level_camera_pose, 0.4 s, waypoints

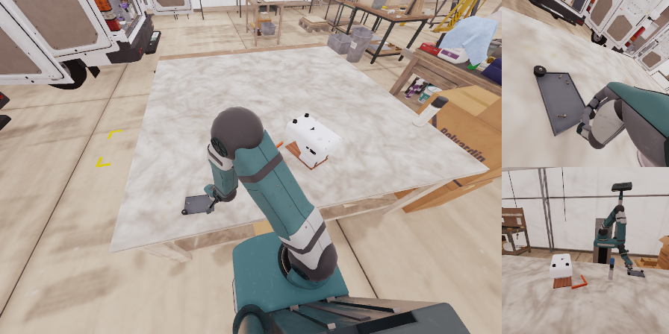R -190 766 363, -6 100 -6, -65 0 76, 0, tips 18 42 105, 19 53 106, 7 45 63. Base. Camera 800, 0 80 59, 100 0 0
R453692341494600494435500576000t500500500i500500500m500500500 B500500500

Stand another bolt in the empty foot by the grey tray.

R451693340496600499428498570000t500495501i499505501m499500507
